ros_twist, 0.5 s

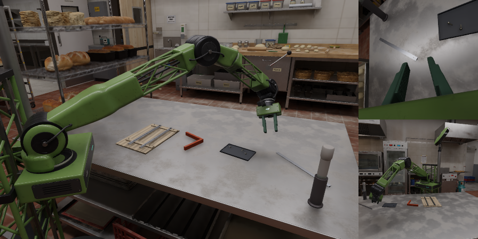R 1028 70 89, -24 -66 -71, -73 61 -32, 40. Base. Camera 355 -861 601, 21 90 -38, 97 -23 -3

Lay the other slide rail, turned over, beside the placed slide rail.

twist: {linear: {x: 0.008, y: -0.056, z: -0.016}, angular: {x: -0.13, y: 0.53, z: 1.12}}
gripper: {position: 0.029}
cmd_vel: {linear: {x: 0.000, y: 0.000}, angular: {z: 0.000}}
